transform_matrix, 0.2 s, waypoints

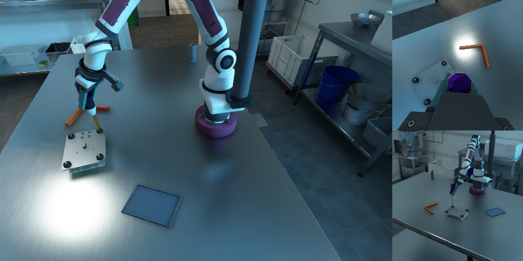R 458 -4 168, 43 -27 -86, -53 -85 0, 33. Camera 218 646 588, -15 -72 -68, -98 20 0
matrix: 0.732 -0.530 0.428 0.458 -0.458 -0.848 -0.267 -0.004 0.504 0.000 -0.864 0.168; gripper: 0.033

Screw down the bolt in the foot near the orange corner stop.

matrix: 0.730 -0.535 0.425 0.457 -0.462 -0.845 -0.270 -0.005 0.504 0.001 -0.864 0.164; gripper: 0.023
